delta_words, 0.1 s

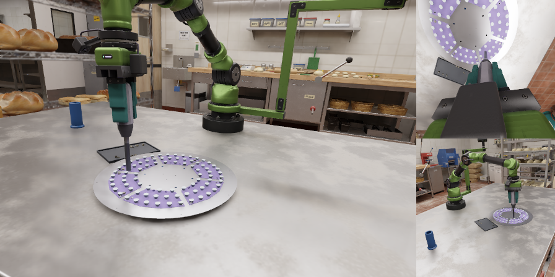R -161 112 484, 4 100 -3, -12 -3 -99, 30. Camera 263, 2 30 95, 100 -5 0

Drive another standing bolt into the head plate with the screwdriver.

R left 12 up 2 away 45 cw 12 tipright 3 close 30
